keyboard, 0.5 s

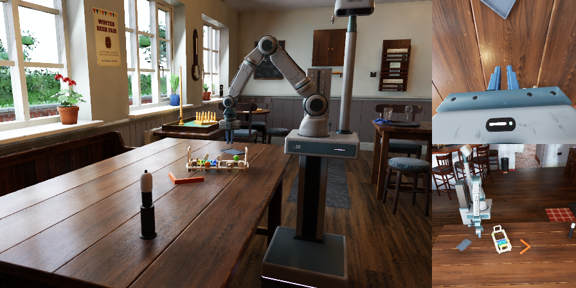R 79 342 1806, 1 100 3, 96 0 -27, 12. Base. Camera 444, 0 19 98, 100 0 0

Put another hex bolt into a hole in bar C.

> d23 w64 k1 e34
